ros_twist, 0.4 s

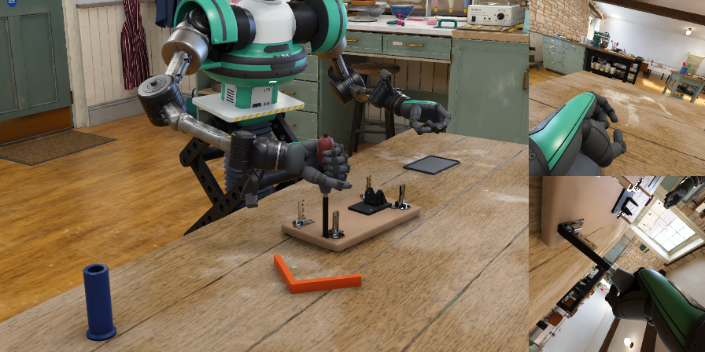R 707 -327 163, 98 16 -8, -16 98 -14, 0, tips 35 63 103, 20 37 70, 5 35 69, -9 31 65, -21 30 63. L 492 214 120, 71 -45 -54, -65 -72 -25, 5, tips 17 -33 106, 18 -61 108, 6 -44 74, -10 -40 66, -22 -39 60. Base. Camera 1612 -1289 594, -73 60 -31, 64 77 -1

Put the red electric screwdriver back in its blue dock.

right_twist: {linear: {x: -0.063, y: 0.005, z: 0.036}, angular: {x: -0.01, y: -0.45, z: 0.00}}
right_gripper: {position: 0.000}
right_thumb: {thumb_x: 0.000, thumb_y: 0.000, thumb_z: 0.000}
right_index: {index_x: 0.000, index_y: 0.000, index_z: 0.000}
right_middle: {middle_x: 0.000, middle_y: 0.000, middle_z: 0.000}
right_ring: {ring_x: 0.000, ring_y: 0.000, ring_z: 0.000}
right_little: {little_x: 0.000, little_y: 0.000, little_z: 0.000}
left_twist: {linear: {x: 0.000, y: 0.000, z: 0.000}, angular: {x: 0.00, y: 0.00, z: 0.00}}
left_gripper: {position: 0.004}
left_thumb: {thumb_x: 0.000, thumb_y: 0.000, thumb_z: 0.000}
left_index: {index_x: 0.000, index_y: 0.000, index_z: 0.000}
left_middle: {middle_x: 0.000, middle_y: 0.000, middle_z: 0.000}
left_ring: {ring_x: 0.000, ring_y: 0.000, ring_z: 0.000}
left_little: {little_x: 0.000, little_y: 0.000, little_z: 0.000}
cmd_vel: {linear: {x: 0.000, y: 0.000}, angular: {z: 0.000}}
